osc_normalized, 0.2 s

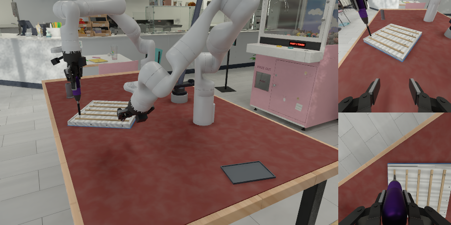R 583 73 194, 1 1 -100, -55 -83 -1, 35. L 434 380 119, 0 -77 -64, -100 0 0, 60. Camera 730 1251 489, -44 -82 -36, -88 47 0

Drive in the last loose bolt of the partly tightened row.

[0.008, -0.005, -0.018, 0.005, -0.002, -0.002, 0.99, 0.000, 0.000, 0.000, 0.000, 0.000, 0.000, -0.41]
